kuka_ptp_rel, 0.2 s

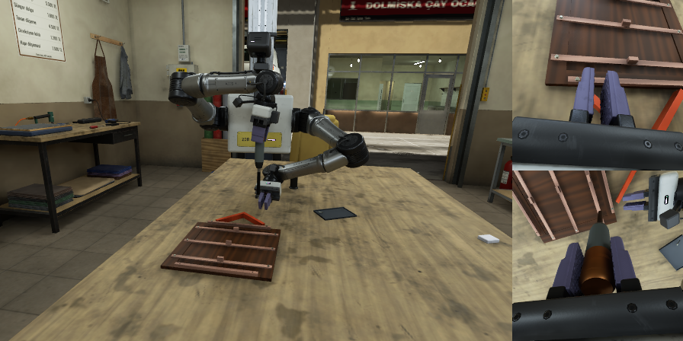R joints 110 10 -94 81 109 -102 -3, 519 -2 1101, -4 -16 -99, -96 28 0, 30. L joints 80 21 -121 127 -5 -90 -68, 447 20 847, 89 -24 -39, -26 -97 0, 12. Torso joints 262. Base. Camera 1464 -5 1235, -97 -1 -25, -1 100 2

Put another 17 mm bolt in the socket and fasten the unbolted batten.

R: PTP_REL {A1 -0.38, A2 0.66, A3 0.29, A4 -0.60, A5 -1.13, A6 -0.13, A7 -4.50}
R: GRIP(0.2)
